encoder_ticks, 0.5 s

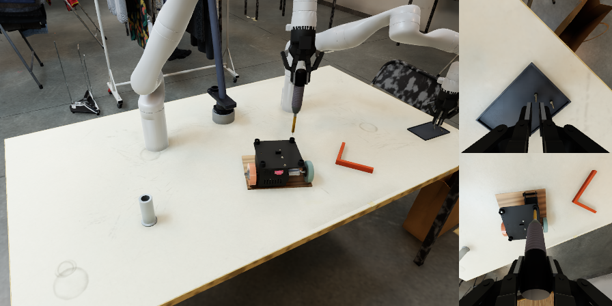R joints 49 29 -22 67 30 89 80, 395 67 342, 30 -16 -94, 50 87 1, 33. L joints -21 65 55 66 -51 72 -58, 503 758 50, -1 0 -100, 75 66 0, 10. Camera 1190 -627 787, -71 39 -59, 48 88 1
2606,2383,1797,2805,2393,3059,2956,33,1812,2788,2679,2804,1463,2871,1386,10

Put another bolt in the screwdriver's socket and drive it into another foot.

2606,2382,1797,2803,2393,3061,2957,24,1810,2800,2673,2806,1456,2859,1382,10
